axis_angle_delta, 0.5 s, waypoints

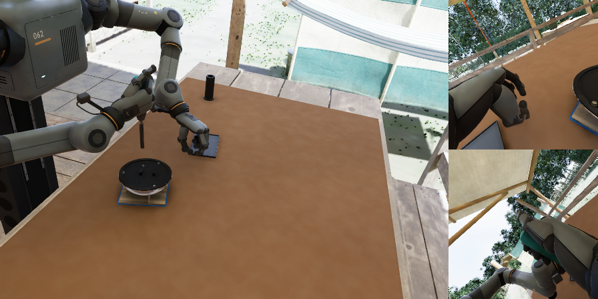R 395 -15 1086, -35 89 30, 94 32 15, 0, tips 71 93 78, 24 39 89, 6 30 77, -12 28 72. L 534 62 823, 21 -33 -92, -96 12 -26, 1, tips 17 -34 108, 25 -59 109, 6 -44 75, -13 -40 66. Base. Camera 845 -837 1478, -20 81 -55, 95 30 10

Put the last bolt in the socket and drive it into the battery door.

right position: 0.0 0.0 0.0; rotation: -0.87 -0.46 -0.18 0.3; thumb: -0.4 0.2 0.2; index: 0.0 -0.2 -0.8; middle: 0.0 0.1 -0.6; ring: 0.0 0.1 -0.5
left position: -1.2 9.3 -0.8; rotation: -0.08 0.31 0.95 33.6; gripper: 0.1; thumb: 0.0 0.0 0.0; index: 0.0 0.0 0.0; middle: 0.0 0.0 0.0; ring: 0.0 0.0 0.0
base: 0.0 0.0 0.0
